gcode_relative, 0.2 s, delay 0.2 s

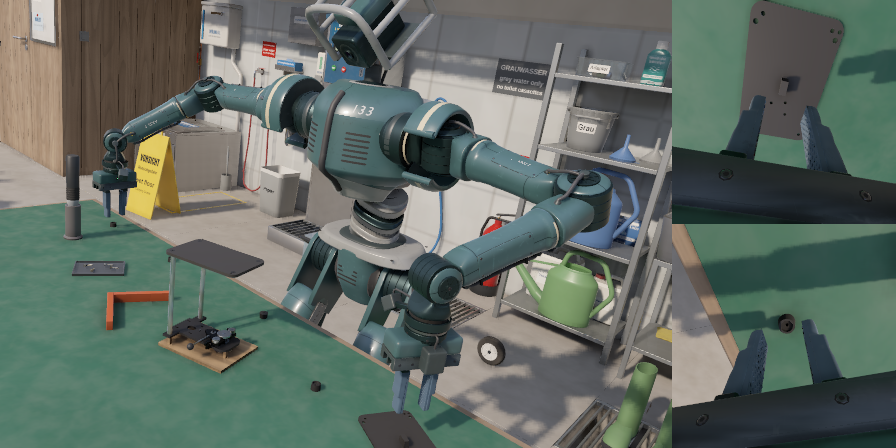R 283 -674 806, 0 0 -100, 100 1 0, 34. L 376 447 841, 0 0 -100, -88 47 0, 34. Base. Camera 1056 824 1348, -73 -62 -30, -67 73 13

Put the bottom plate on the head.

T2 G91 G1 X-0.1 Y-0.3 Z-4.9
